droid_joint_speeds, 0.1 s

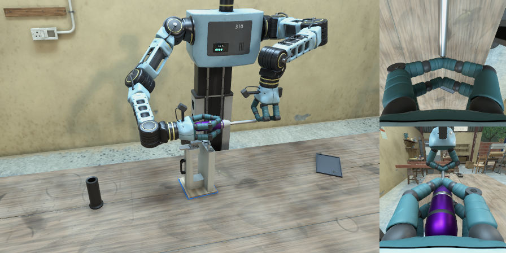R joints 36 40 -37 61 144 -85 -10, 520 -175 275, 1 100 4, 100 -1 0, 0, tips 20 -7 130, 19 5 131, -19 8 129, -19 -9 129. L joints 96 7 -101 69 99 -81 60, 522 -11 266, 0 -2 -100, -100 0 0, 0, tips 19 4 108, 19 -5 108, -19 -6 108, -19 5 108. Torso joints 775. Base. Camera 1326 -447 709, -87 19 -46, 22 98 0

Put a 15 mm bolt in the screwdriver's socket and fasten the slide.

[0.00, -0.01, 0.00, 0.03, -0.01, 0.04, 0.02, 1.00, 0.000, 0.000, 0.000, 0.000, 0.000, 0.000, 0.000, 0.000, 0.000, 0.000, 0.000, 0.000, 0.00, 0.00, 0.00, 0.00, 0.00, 0.00, 0.00, 1.00, 0.000, 0.000, 0.000, 0.000, 0.000, 0.000, 0.000, 0.000, 0.000, 0.000, 0.000, 0.000, 0.000, 0.000, 0.000, 0.00]
